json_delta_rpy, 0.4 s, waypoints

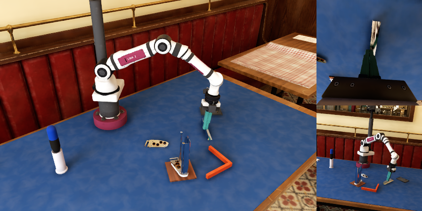R 482 -50 27, -11 -11 -99, 98 16 -13, 0. Camera 354 -1134 804, -8 85 -52, 100 9 0

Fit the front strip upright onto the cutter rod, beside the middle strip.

{"arm": {"position": {"x": -1.3, "y": -2.5, "z": 43.9}, "rotation": {"roll": 1.0, "pitch": -0.3, "yaw": -0.8}}}
